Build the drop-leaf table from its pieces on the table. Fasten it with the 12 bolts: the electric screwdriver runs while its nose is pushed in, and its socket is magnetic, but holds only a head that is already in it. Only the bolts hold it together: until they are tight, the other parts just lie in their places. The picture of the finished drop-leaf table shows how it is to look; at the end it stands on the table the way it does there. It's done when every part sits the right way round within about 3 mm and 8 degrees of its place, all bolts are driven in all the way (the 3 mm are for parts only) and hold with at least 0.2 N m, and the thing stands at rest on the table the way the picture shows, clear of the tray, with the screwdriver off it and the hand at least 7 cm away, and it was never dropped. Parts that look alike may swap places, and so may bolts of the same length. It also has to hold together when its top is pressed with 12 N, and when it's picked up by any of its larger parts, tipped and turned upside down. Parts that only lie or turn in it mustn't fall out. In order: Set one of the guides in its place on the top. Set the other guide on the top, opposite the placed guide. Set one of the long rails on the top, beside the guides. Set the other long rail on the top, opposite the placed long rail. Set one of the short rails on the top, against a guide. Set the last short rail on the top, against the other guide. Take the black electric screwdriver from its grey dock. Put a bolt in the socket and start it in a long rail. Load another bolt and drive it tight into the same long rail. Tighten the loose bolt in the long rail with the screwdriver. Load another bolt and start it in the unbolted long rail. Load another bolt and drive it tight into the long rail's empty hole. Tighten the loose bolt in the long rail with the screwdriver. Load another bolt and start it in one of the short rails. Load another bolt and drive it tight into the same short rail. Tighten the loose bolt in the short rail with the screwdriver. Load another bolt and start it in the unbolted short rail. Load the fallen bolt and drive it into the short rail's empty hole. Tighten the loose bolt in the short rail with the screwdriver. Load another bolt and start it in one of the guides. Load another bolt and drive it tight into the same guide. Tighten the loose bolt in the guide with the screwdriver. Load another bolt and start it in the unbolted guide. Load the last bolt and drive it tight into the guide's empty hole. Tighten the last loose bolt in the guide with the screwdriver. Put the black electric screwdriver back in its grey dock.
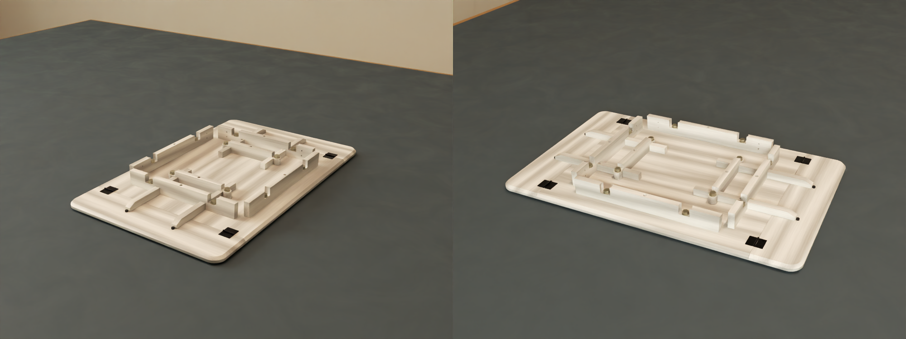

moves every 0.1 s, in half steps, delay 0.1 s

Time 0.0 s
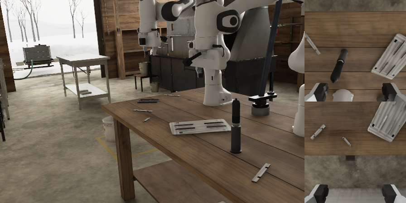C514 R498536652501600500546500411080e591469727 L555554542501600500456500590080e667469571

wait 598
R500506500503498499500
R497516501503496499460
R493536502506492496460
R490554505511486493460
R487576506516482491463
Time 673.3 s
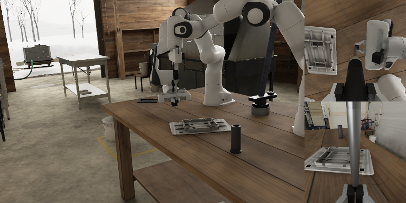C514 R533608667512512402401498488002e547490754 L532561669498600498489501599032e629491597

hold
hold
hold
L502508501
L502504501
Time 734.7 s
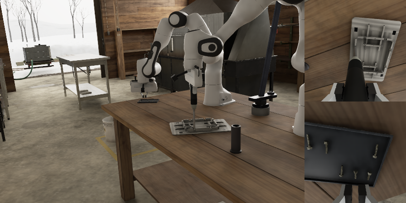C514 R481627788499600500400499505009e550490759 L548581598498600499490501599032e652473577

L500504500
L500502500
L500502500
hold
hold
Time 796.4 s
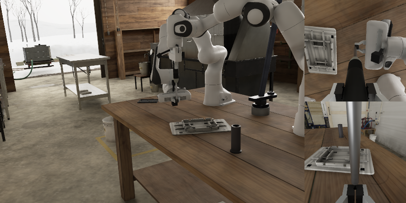C514 R533608668512514402401499487002e548493762 L533559668498600499489501599032e628491596

hold
hold
L499502502
L499494502
L499492502
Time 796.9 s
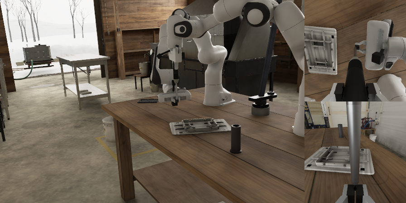C514 R533608668512514402401499487002e548493762 L533560668498600498489502599032e628491596

hold
L500496500
L501498498502500501500
hold
hold
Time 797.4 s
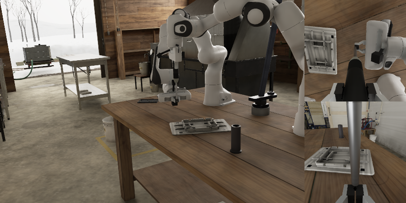C514 R533607667512514402401499487002e548493762 L533559668498600499489501599032e629491596

hold
hold
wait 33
L500492500
L500484500
L499484502
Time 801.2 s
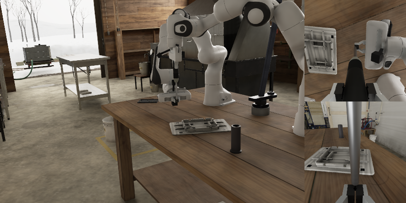C514 R533607667512514402401499487002e548493762 L533558668498600499489500599032e629490596

hold
L500500500
hold
hold
hold
hold
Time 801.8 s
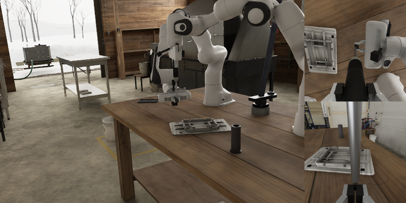C514 R533607667512514402401499487002e548493762 L533557668498600499489500599032e629490596

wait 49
L501502498
L501506496
L501506498
hold
hold
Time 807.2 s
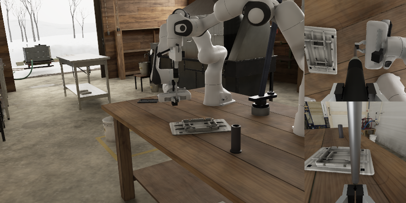C514 R533607667512514402401499487002e548493762 L533558668498600499489500599032e629490595

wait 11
L501498498
hold
hold
L500498500
hold
hold
L500498500
hold
hold
hold
hold
hold
hold
hold
hold
L500502500
L500508500
L500514500
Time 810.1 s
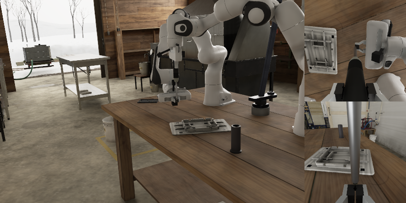C514 R533607667512514402401499487002e548493762 L533558668497600499489500599032e629490595

L500516500
L500516500
L500516500
hold
hold
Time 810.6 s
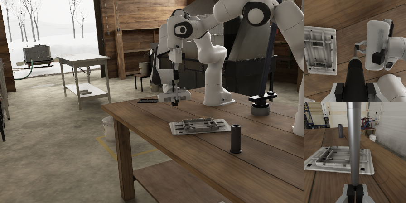C514 R533608668512514402401499487002e548493762 L533561668497600499489501599032e629490595

L501510498
L500510500
L500506500
hold
L501500503
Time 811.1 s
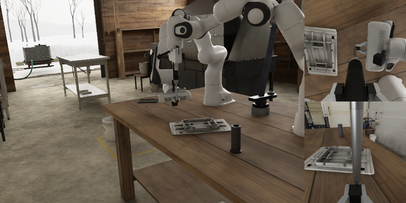C514 R533608668512514402401499487000e548493762 L532561667497600498489501599032e629490595

R500500500 L500500500500500500500
hold
hold
hold
hold
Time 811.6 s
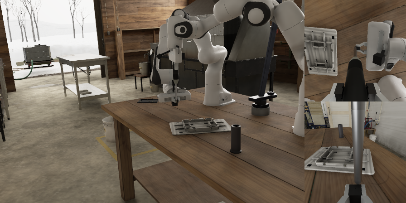C514 R533608668512514402401499487000e548493763 L532560667497600498489501599032e629490595

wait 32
R500498500500500500514
hold
hold
hold
hold
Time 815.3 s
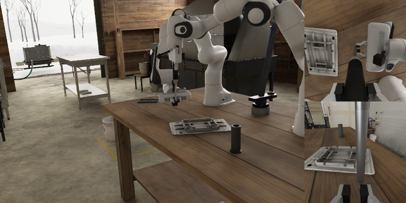C514 R533608668512514402401499487014e548493762 L532560667496600498489502599032e629490596

hold
L502500501
R499500502 L502494501
R498498506 L500488500
R499498515 L498476499
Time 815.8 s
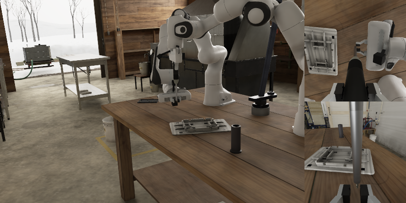C514 R533608668512514402401499487014e548493762 L533560668497600498489501599032e629490596

R497498526501500503500 L498470499
R491498541504498508500 L499472502
R486496555506496517496 L500480500
R479498567511492534500 L500488500
R469504578518488549500 L500496496
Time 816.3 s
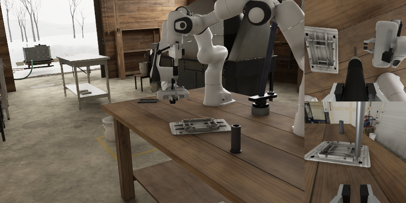C514 R531607678513519403402490485014e553489763 L532554668497600498489501599032e630490596

R461508588524482562500 L501502485
R457510593527476570500 L503504469
R456510595527470570500e540472479 L505510446
R456510595528466568500 L506518427
R458510595529462566500 L506522408
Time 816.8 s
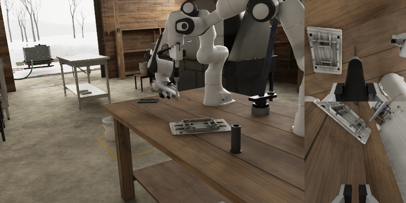C514 R520609702512547413429443459010e565479756 L533556659497600498489501599032e632487592

R458512595530458564500 L507522400
R456512597531454560500 L510524397
R456512597532452557500 L510526397499500497500
R456510597531448554500 L508526396
R458512595531444550500 L506526398
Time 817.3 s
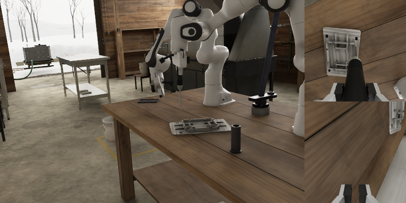C514 R509612728509574434492434425010e569476754 L535564633497600499489501599032e641479584

R458514595532442546500e497506520 L507528400
R459514594534440540500 L506530408
R457514593534440536500 L506532427
R457512593533438531500 L502532448
R460512592531438526500 L502532473
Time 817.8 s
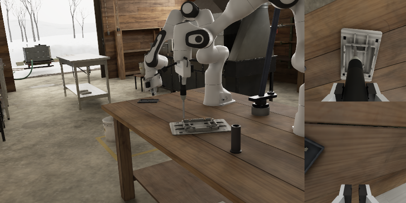C514 R498616754506592462556466425010e568478758 L537572609497600499489501599032e645476578

R459512589532436523500 L502530488
R459514587532436518500 L501520498
R462516580531442516500 L500512500
R469522567526452512500
R478528549521464508500
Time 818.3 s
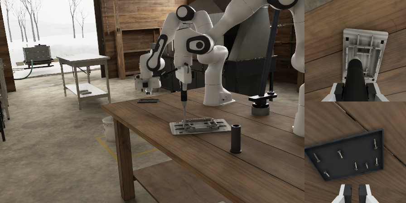C514 R488619777502600491593495464010e563482763 L537578607498600498489501599032e643477577

R487532529514478503500
R493532512508490501500
R497526503504496501500
R497516501
hold
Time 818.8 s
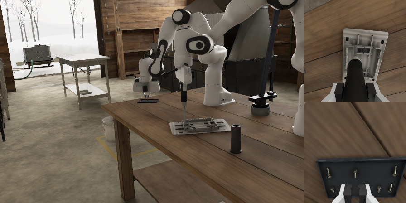C514 R485626783500600500598500478010e557488766 L537578607498600498489501599032e643477577

R501502498
hold
hold
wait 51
L501500498
L503504499
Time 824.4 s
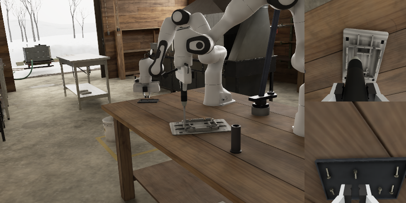C514 R485627783500600500598500478010e556488767 L537578607498600498489501599032e643477577

L503504499
L502502501
hold
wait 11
L500502500
L500506500
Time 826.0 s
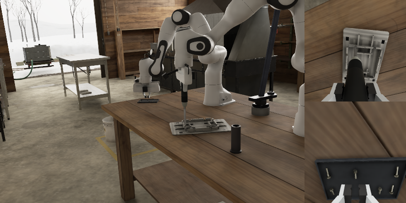C514 R485627783500600500598500478010e556488767 L538579607498600498489501599032e643477577

L500506500
L500504500
L500504500
L500506500
L500504500
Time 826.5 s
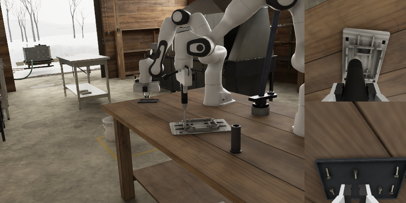C514 R485627783500600500598500478010e556488767 L538581607498600498489501599032e642478577

L500502500
L500502500
L500502500
hold
hold
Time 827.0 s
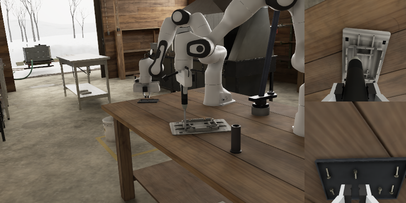C514 R485627783500600500598500478010e556488767 L538582607498600498489501599032e642478577

hold
hold
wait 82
R499506502 L500502500
R499510502498498499500 L500504500
R502514501498496499500 L500506500
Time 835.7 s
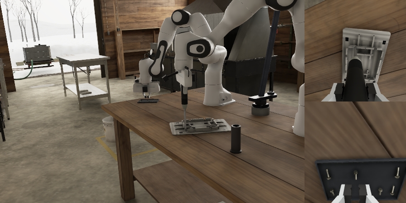C514 R485628783500600500598500478010e556488767 L538582607498600498489501599032e642478577

R502514501500494500500 L500508500
R502516501 L500508500
R500512500500498500500
R498508499500498500500 L503508499
R498506499
